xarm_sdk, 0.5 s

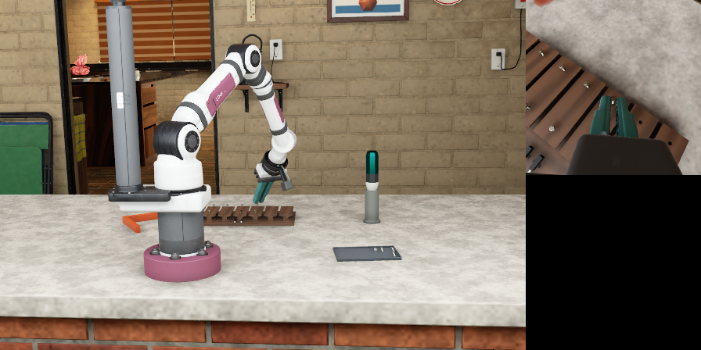R 504 -115 52, 53 36 -77, 54 -84 -1, 6. Camera -1460 -347 487, 98 11 -18, 11 -99 -2
arm.set_servo_cartesian([504.5, -114.7, 51.9, -178.9, -39.9, 32.3])
arm.set_gripper_position(65)

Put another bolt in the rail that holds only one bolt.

arm.set_servo_cartesian([504.5, -114.7, 45.7, -178.9, -39.9, 32.3])
arm.set_gripper_position(1)
